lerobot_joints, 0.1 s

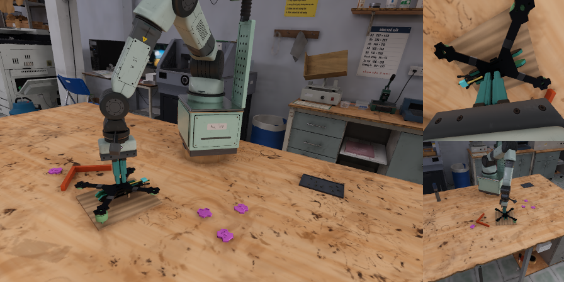R joints -58 53 -21 110 -138 -26 -94, 335 271 831, 0 0 -100, 98 19 0, 6. Camera 286 953 1220, -29 -88 -37, -96 29 7
{"j1.pos": -58.5, "j2.pos": 52.6, "j3.pos": -21.3, "j4.pos": 109.7, "j5.pos": -138.3, "j6.pos": -25.9, "j7.pos": -94.4, "grip.pos": 6}

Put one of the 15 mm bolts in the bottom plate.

{"j1.pos": -66.6, "j2.pos": 56.5, "j3.pos": -28.5, "j4.pos": 106.1, "j5.pos": -142.3, "j6.pos": -30.9, "j7.pos": -86.1, "grip.pos": 0}
